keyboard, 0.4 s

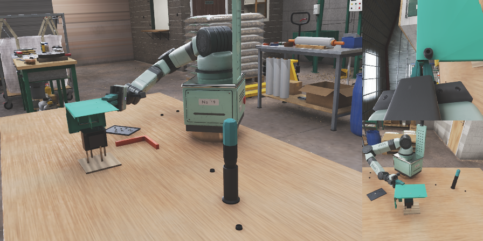R -286 278 1211, -27 -10 -96, -12 99 -7, 9. Camera 479, -2 29 96, 100 5 0

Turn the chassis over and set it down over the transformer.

> f42 s1 q1 j1 x9
